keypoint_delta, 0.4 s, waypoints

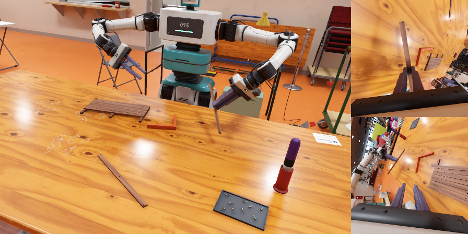R -147 387 1253, 80 52 -29, -55 83 -6, 28. L 218 447 1056, -65 72 23, -76 -59 -28, 15. Base. Camera 570, 3 44 90, 100 -7 0

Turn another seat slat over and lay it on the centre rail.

R522540485512397488549421493 L415507559467429522433423508 B500500500
